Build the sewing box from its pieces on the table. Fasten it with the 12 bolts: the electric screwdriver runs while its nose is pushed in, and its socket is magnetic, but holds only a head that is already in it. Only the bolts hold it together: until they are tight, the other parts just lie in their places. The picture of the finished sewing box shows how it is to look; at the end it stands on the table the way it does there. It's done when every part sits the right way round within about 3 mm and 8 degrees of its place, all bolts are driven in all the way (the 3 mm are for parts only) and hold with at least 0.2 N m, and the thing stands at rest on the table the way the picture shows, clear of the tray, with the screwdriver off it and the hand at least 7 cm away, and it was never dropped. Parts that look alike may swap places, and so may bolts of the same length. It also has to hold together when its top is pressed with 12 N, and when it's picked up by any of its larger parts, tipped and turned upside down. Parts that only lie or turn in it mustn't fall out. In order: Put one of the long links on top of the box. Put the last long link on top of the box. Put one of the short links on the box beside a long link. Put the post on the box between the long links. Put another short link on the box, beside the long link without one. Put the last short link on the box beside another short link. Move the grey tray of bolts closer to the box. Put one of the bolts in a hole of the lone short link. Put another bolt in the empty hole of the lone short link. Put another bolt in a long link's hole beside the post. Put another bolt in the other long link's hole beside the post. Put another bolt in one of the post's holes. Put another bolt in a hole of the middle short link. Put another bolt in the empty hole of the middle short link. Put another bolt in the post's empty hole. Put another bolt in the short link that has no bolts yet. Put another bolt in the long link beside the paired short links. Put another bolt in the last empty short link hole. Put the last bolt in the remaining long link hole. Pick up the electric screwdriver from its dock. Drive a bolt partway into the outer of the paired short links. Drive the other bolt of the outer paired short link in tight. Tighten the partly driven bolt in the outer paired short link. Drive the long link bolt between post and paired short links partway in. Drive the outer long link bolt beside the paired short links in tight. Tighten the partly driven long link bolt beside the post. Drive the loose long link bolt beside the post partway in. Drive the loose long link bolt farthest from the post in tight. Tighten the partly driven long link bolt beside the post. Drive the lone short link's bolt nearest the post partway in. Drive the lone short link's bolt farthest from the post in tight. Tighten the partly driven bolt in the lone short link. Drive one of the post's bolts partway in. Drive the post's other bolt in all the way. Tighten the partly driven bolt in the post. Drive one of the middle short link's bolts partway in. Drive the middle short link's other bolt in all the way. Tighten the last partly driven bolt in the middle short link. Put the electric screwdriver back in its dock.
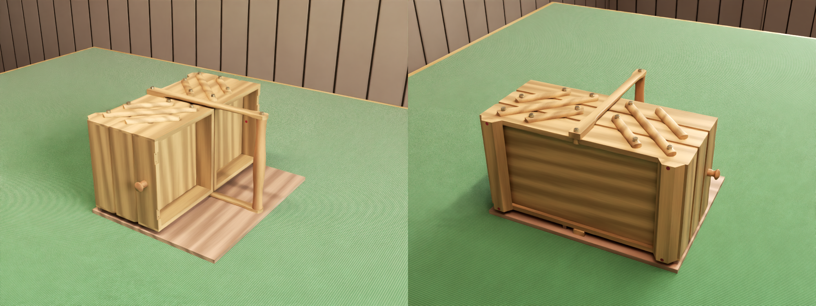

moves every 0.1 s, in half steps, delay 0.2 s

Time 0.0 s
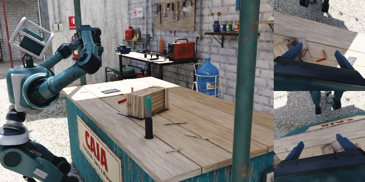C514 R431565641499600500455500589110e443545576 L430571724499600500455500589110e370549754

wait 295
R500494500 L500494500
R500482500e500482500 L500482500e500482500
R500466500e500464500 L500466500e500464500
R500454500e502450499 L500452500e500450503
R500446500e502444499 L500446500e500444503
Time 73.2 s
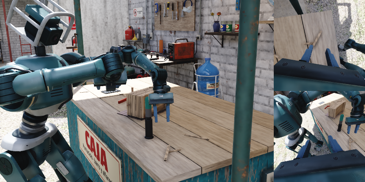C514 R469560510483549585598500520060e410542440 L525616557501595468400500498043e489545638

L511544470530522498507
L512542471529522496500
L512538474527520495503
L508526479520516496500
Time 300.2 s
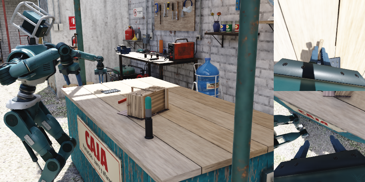C514 R408584637514594531591500458070e338559591 L415634880500600501599500517010e346558859

L545476408500502500500
L543476409
L545474408498504501500
L547476408498504501500
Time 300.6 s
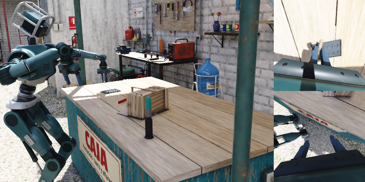C514 R408584637514594531591500458070e338559591 L424629861500600501599500516010e351557858

L552478407
L549476407500502500500e558484481
Re500500500 L546474407500504500500
L546472410499504498500e560482474
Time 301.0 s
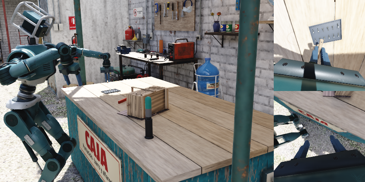C514 R408584637515594531591500458070e338559591 L434624841500600501599500514010e363555855

Re503504500 L546474412
L549472410499502498500e566480463
L549474407500502500500
L550470406500502500500
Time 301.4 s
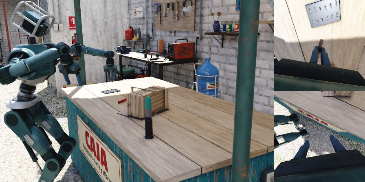C514 R408584637515594531591500458070e338559591 L443618822500600501599500512010e375552848

L546474410500504500500
L544474411
L544474411
L546474410499502498500
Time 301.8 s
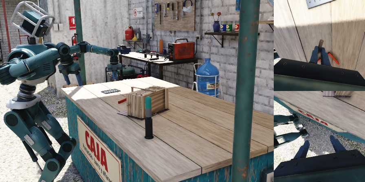C514 R408584637515594531591500458070e338558591 L453612803500600501600500509010e389549837

L546474407e556482427
L545476405500504500500
L545474405
L543474407
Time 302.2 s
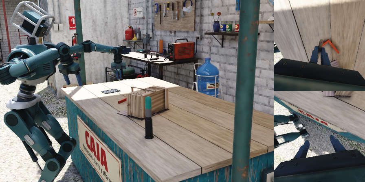C514 R408584637514594531591500458070e338559591 L463607784500600501600500508010e401546822

L542476411500502500500
L540478415
L539480423499504498500
L529484445
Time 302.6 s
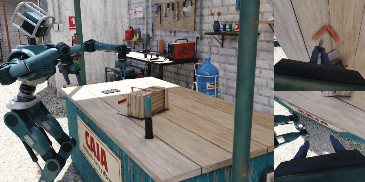C514 R408584637515594531591500458070e338559591 L472602764499600501600501506010e409545803

L518490466
L508496485
hold
hold
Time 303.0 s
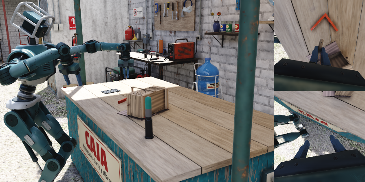C514 R408584637515594531591500458070e338559591 L477599754500600500600500505010e412545792

hold
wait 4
B502497500
B504493500
L502500499 B508487500
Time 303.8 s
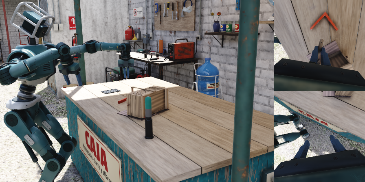C514 R408584637515594531591500458070e339559591 L477599754500600500600500505010e412545792

B511483499
B514478499
B516474499
B518471500
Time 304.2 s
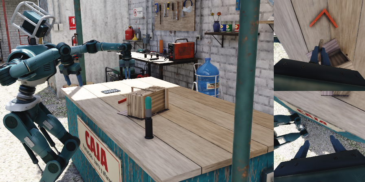C514 R411584631515594531591500458070e342559584 L480599748500600500600500505010e416545784

B519468500
B521465499
B523463499
B524462499
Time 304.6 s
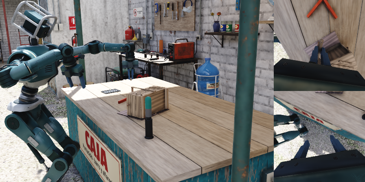C514 R417584618515594531591500458070e349559570 L487599734500600500600500505010e423545771

B524461499
B523461499
B523462499
B522464499
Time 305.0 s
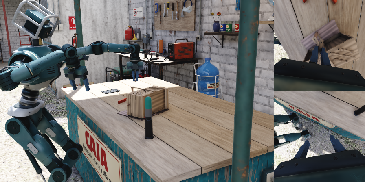C514 R426584601515594531591500458070e357559553 L495599717500600500600500504010e431545753

B521466500
B520468500
B518471499
B515475499
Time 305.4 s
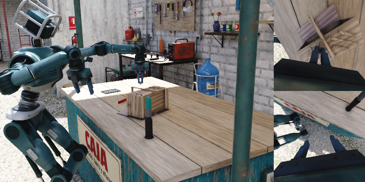C514 R433584585515594531590500457070e364559537 L503599701500600500600500504010e439545738

B512480500
B510484500
B507489499
B504494500
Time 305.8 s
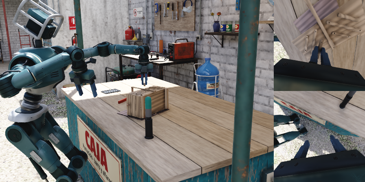C514 R438584574515594531590500457070e369559528 L508599690500600500600500504010e444545728

hold
hold
hold
hold
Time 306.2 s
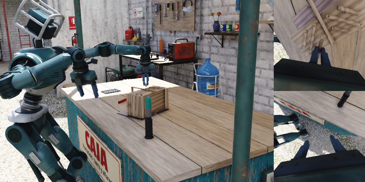C514 R439584572515594531590500457070e370559526 L510599688500600500600500504010e445545727

hold
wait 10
L498508501
L496518501
L495526504
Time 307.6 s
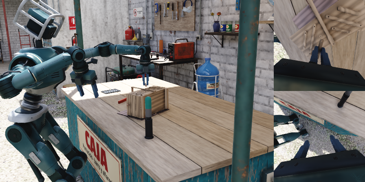C514 R439584572515594531590500457070e370559526 L510599688500600500600500504010e445545727

L497526503
L498516501
hold
hold
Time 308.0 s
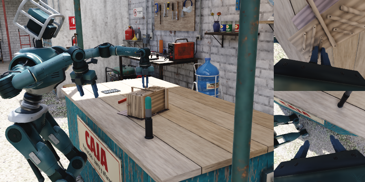C514 R439584572515594531590500457070e370559526 L509604688500600500600500504010e445547728

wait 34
L498508501
L498520501500498500500
L500528503
L501528502
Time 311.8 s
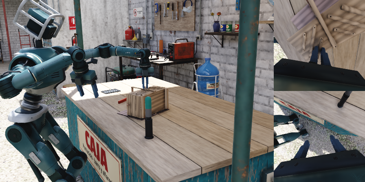C514 R439584572515594531590500457070e370559526 L509605688500600500600500504010e445548729

L501522502
L501514502
L501508502
L501506502
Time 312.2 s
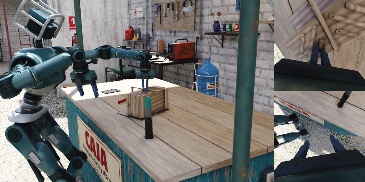C514 R439584572515594531590500457070e370559526 L509610689500600500600500505010e445550729

L501506502
L500506500
hold
L500506500
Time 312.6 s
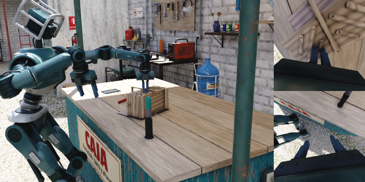C514 R439584572515594531590500457070e370559526 L509611689500600501600500505010e445551729

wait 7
L500504500500500500514
L500504500500500500508
hold
hold
hold
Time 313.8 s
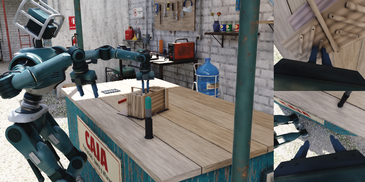C514 R439584572515594531590500457070e370559526 L509611689500600501600500505018e445551729

L500498500
L500490500498500501509
L500478497
L502468496500500500520
L502466493
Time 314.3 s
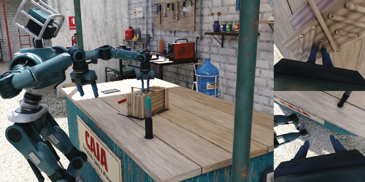C514 R439584572515594531590500457070e370559526 L509609689500600500600500505027e445550729

L502466493500500500509
L500472494
L500478494
L500486494
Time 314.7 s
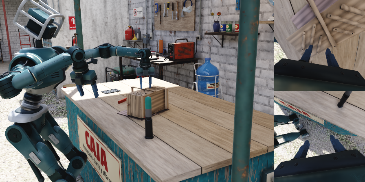C514 R439584572515594531590500457070e370559526 L510602688500600500600500505045e445547727

hold
hold
hold
hold
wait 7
